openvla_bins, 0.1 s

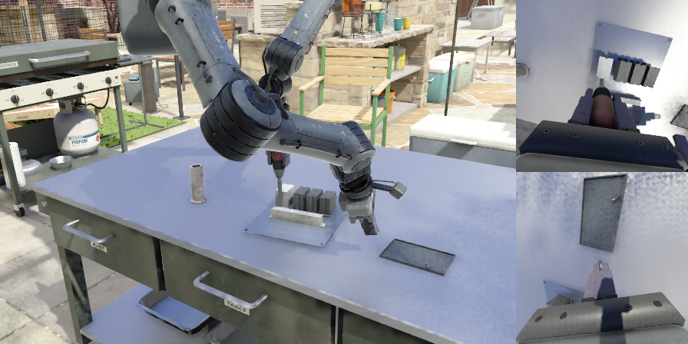R 259 129 1115, 35 71 60, -23 69 -69, 2. L 57 -32 1320, 6 91 42, 90 13 -41, 34. Base. Camera 601, -3 -93 -36

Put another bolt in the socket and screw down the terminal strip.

120 127 128 130 121 104 0 128 128 128 128 128 128 27 128 128 128
